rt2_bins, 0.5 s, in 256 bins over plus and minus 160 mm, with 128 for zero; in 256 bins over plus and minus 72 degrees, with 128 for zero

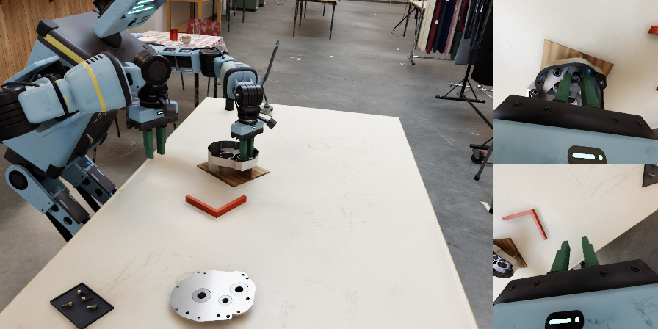R 431 -380 996, -1 0 -100, -50 -87 1, 24. L 594 1 838, 0 1 -100, -50 -87 -1, 20. Base. Camera 817 -1297 1446, -15 89 -44, 98 19 5

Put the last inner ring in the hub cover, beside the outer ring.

0 128 128 128 128 128 128 199 128 128 123 128 128 128 255 128 128 128
